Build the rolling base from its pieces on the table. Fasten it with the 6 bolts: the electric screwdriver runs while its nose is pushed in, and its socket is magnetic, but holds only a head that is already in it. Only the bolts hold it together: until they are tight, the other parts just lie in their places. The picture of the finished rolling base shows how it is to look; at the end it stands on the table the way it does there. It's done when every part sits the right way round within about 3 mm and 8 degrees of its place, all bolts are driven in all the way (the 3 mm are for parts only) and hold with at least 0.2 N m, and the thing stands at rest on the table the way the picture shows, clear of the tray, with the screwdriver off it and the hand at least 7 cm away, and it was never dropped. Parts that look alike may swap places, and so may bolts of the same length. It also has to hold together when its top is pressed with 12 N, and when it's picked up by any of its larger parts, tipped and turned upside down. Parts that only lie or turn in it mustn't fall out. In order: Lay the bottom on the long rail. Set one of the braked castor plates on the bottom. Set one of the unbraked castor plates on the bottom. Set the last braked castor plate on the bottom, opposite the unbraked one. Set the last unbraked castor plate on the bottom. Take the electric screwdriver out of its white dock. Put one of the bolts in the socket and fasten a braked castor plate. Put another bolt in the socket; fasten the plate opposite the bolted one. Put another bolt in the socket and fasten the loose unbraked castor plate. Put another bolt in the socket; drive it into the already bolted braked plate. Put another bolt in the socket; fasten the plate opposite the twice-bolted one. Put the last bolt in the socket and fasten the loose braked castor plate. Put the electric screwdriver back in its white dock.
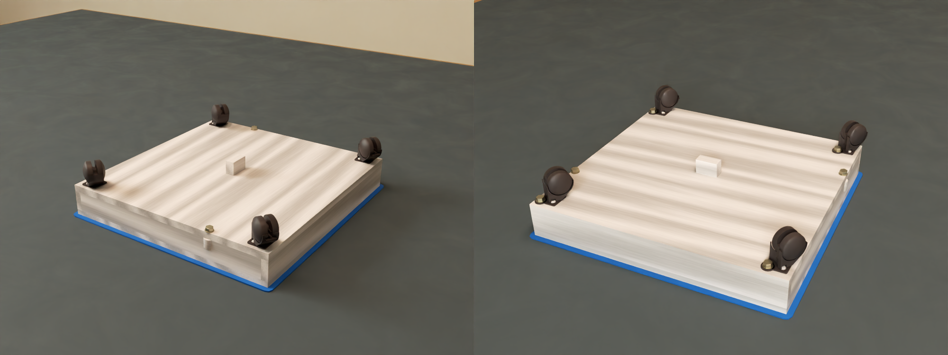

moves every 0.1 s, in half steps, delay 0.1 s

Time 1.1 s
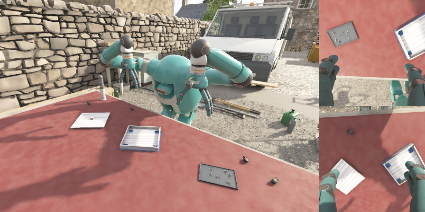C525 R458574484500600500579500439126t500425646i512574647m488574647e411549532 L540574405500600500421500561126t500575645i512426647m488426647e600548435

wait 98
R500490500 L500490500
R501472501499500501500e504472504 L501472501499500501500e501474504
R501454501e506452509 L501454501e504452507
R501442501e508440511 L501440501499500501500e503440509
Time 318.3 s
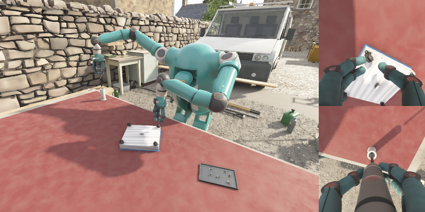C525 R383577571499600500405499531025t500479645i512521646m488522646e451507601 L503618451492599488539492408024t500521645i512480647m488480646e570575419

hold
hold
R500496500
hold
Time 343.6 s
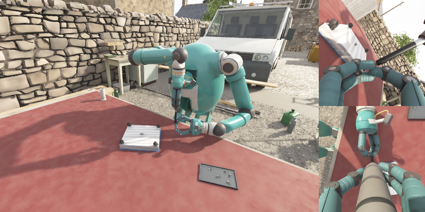C525 R525584437500600499475499403025t500479645i512521646m488521646e469536486 L525617438402500518510415552000t500504628i512496630m488498629e642616473

R499498499500520500500
R500500497500522500500 Lt500495497i500505498m500504498
R503500497500524500500
R504498499499524501500 Lt500496497m500503498
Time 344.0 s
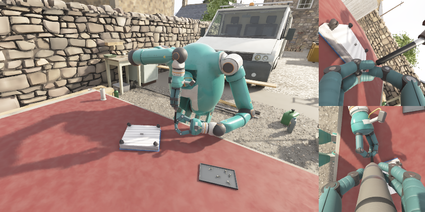C525 R525584436500600499460499408025t500479645i512520646m488521646e470536486 L525617438402499517510415552000t500504629i512496630m488497630e642616473

R503498500499522501500 Lt500497498i500504498m500503499
R503498503500522500500
R501498501500518500500
R500500503500512500500 Lm500503498
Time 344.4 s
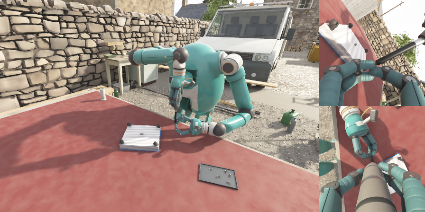C525 R526584437499600499445499416025t500479645i512521646m488521646e470536486 L525617438402499518510415552000t500504629i512496630m488497630e642616473

R499498501500496500500
R497498500499482499500
R499498499500474500500
R500500500500470500500
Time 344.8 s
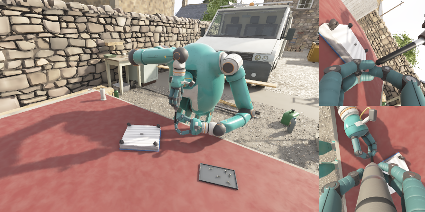C525 R525584437500600498450498413025t500479645i512520646m488521646e470536486 L525617438402499517510415552000t500504629i512496630m488497630e642616473

R500500500500468500500
R500498500500466500500
R500498500500468500500
R500498500500468500500
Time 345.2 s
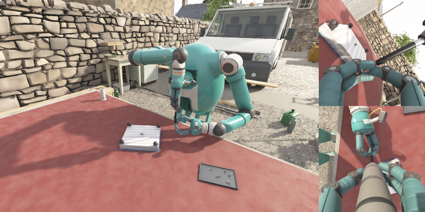C525 R525584437500600499473499404025t500479645i512520646m488521646e470536486 L525617438402499517510415552000t500504629i512496630m488497630e642616473

R500498500500468500500
R500500500500468500500
R500500500500468500500
R499498501500468500500
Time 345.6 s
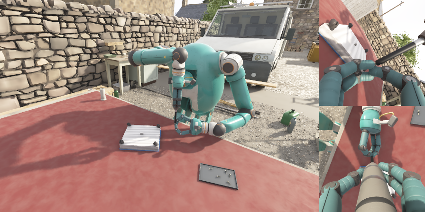C525 R525584437500600499496499400025t500479645i512520646m488521646e470537486 L525617438402500518510415552000t500504629i512496630m488497630e642616473

R499498501500468500500
R499498499500468500500
R499498499500468500500
R500498497500468500500
